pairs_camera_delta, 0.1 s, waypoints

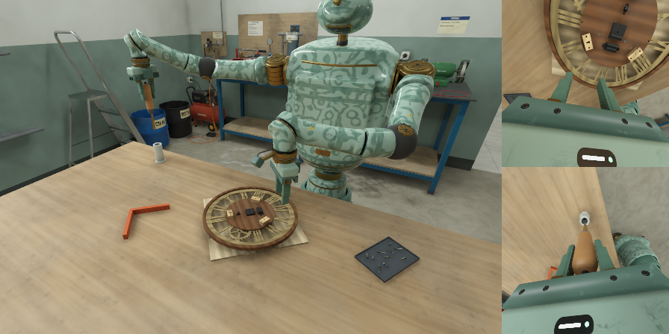R -434 -299 1105, 2 88 48, 63 -39 68, 35. L 94 83 787, 1 87 48, -22 -47 85, 47. Base. Camera 578, -1 -87 -49

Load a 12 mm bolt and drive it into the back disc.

R: position x=+0 y=-11 z=-6 rotation rx=+0.1 ry=-0.1 rz=+0.1 grip=-10 | L: position x=+0 y=+0 z=+0 rotation rx=+0.1 ry=-0.1 rz=+0.1 | base forward=+0 left=+0 turn_left=+0.0
